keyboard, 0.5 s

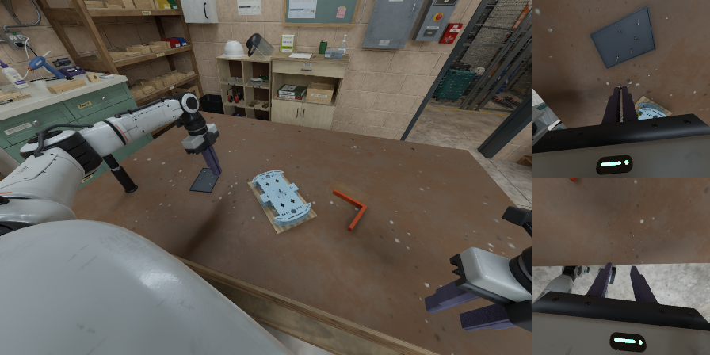R 344 411 71, 0 100 0, 88 0 -47, 44. L -192 453 523, 20 98 -8, 36 0 93, 6. Base. Head 33 43. Camera 555, 0 68 73, 100 0 0

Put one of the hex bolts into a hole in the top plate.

L> d52 r7 w5 k3 q27 l18 x6
